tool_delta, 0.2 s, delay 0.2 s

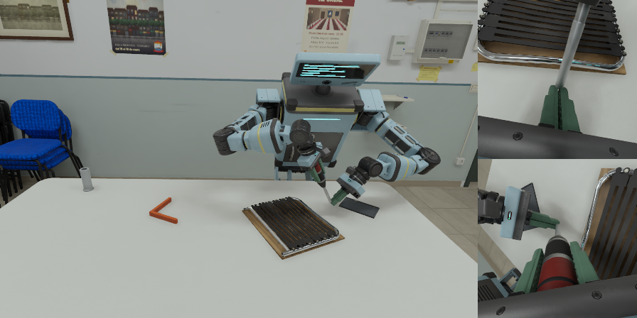R 323 459 965, 48 87 14, -57 43 -70, 37. L 408 596 993, -69 70 -19, -27 -1 96, 2. Base. Camera 654, 1 38 92, 100 -2 0

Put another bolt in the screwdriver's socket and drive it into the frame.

R502501501501501480490 L501500499500501500498 B500500500
